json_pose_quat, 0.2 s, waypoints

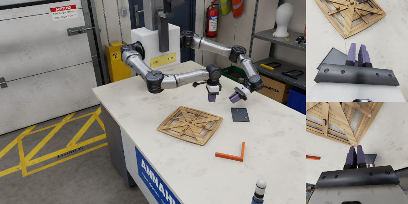R 550 46 136, 0 0 -100, -88 48 1, 6. L 576 188 97, -24 -82 -51, -96 28 0, 12. Base. Camera 1524 -852 896, -77 40 -51, 49 87 -6
{"right": {"position": [0.550, 0.046, 0.136], "rotation": [0.001, 0.512, -0.859, -0.003], "gripper": 0.006}, "left": {"position": [0.576, 0.188, 0.097], "rotation": [0.396, 0.520, -0.697, 0.296], "gripper": 0.012}, "base": [0.000, 0.000, 0.000]}

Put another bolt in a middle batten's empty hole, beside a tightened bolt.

{"right": {"position": [0.556, -0.002, 0.126], "rotation": [0.001, 0.499, -0.867, -0.002], "gripper": 0.000}, "left": {"position": [0.592, 0.211, 0.096], "rotation": [0.347, 0.533, -0.726, 0.262], "gripper": 0.022}}
